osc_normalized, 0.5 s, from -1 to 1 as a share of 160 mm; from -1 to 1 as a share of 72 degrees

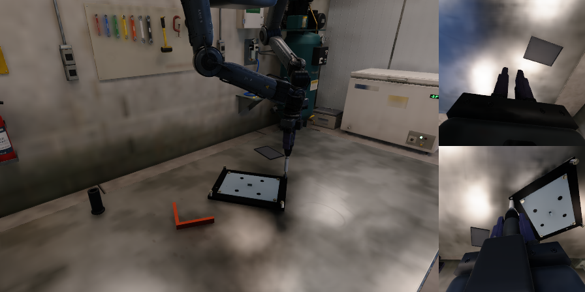R 240 72 176, 0 0 -100, 22 -98 0, 32. L 141 251 210, -1 1 -100, -100 9 1, 19. Base. Camera 814 -782 608, -70 58 -40, 64 77 -1

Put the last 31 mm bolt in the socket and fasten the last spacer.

[-0.001, 0.001, -0.015, 0.000, 0.000, 0.000, 0.54, 0.000, 0.000, 0.000, 0.000, 0.000, 0.000, 0.60, 0.000, 0.000, 0.000]
